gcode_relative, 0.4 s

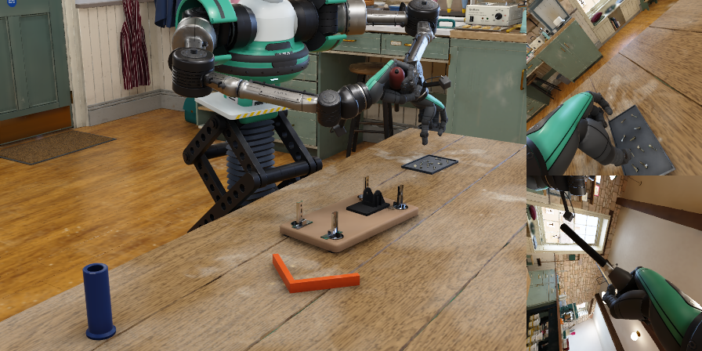R 662 -47 293, 74 65 -16, -41 62 67, 0, tips 35 62 103, 20 36 70, 6 35 71, -9 30 68, -22 29 67. L 423 298 80, 7 1 -100, 13 -99 0, 44, tips 16 -3 124, 15 -81 115, 7 -43 74, -10 -41 66, -22 -39 59. Base. Camera 1634 -1264 594, -75 59 -31, 62 78 -1

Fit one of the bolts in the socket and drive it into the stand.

T2 G91 G1 X-6.4 Y-5.1 Z-16.7 A-0.4 B-0.1 C-4.2 S19.0
T2 M100 (thumb) 0.6 -15.4 -14.7
T2 M100 (index) 1.7 15.1 -1.7
